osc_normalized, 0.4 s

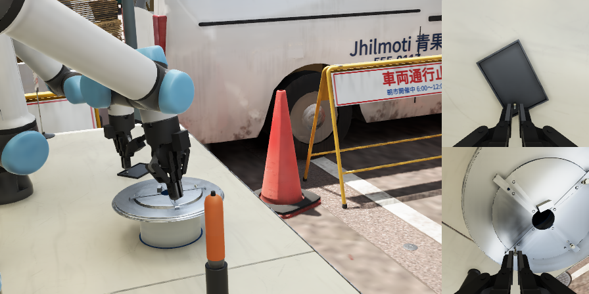R 441 -67 141, 11 -14 -98, 77 64 -1, 6. L 408 444 46, 1 1 -100, 26 -97 -1, 10. Camera 213 -1107 557, 29 91 -30, 95 -32 -4

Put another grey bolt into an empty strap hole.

[0.000, -0.007, -0.017, 0.000, 0.000, 0.000, 1.00, 0.000, 0.000, 0.000, 0.000, 0.000, 0.000, 0.77]
